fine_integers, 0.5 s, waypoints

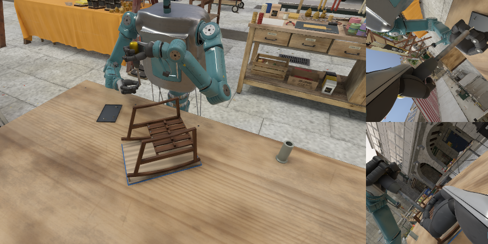R 455 59 206, -33 93 15, 94 33 4, 0, tips 18 41 106, 19 52 107, 7 45 66. L 508 21 360, 82 -58 -3, 58 82 -1, 0, tips 35 -63 103, 20 -36 70, 5 -35 69. Base. Camera 1086 590 678, -68 -34 -65, -46 89 1
45464,5896,20605,-8364,-12471,-10409,0,1824,4104,10596,1949,5178,10686,672,4455,6555,50783,2136,35956,4845,15504,-4854,0,3539,-6294,10300,1963,-3579,6959,533,-3524,6864,0,0,0

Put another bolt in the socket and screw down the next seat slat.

45443,5919,19707,-8430,-12451,-10492,0,1844,4317,10473,1964,5058,10646,671,4458,6619,50764,2132,35997,4821,15558,-4862,0,3442,-6451,10246,2093,-4612,5496,556,-4617,5854,0,-1,0
